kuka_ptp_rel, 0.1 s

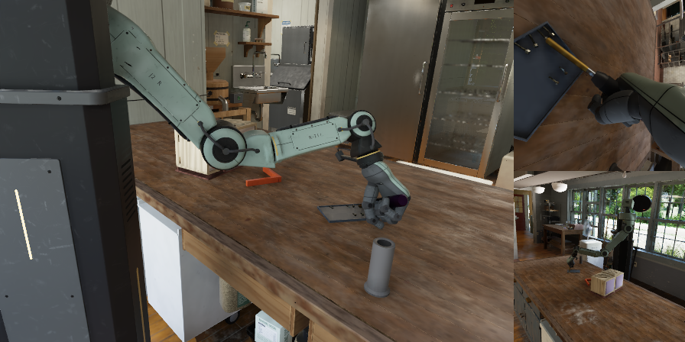R joints 77 35 67 -25 -86 -2, 126 -639 20, -46 28 -84, 0 -95 -31, 0, tips 44 76 123, 27 49 78, 7 48 77, -13 45 71. Torso joints 582. Base. Camera -622 -312 425, 95 -3 -32, -3 -100 2

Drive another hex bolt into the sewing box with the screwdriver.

PTP_REL {A1 -0.01, A2 -0.03, A3 -0.12, A4 -0.01, A5 0.13, A6 0.07}
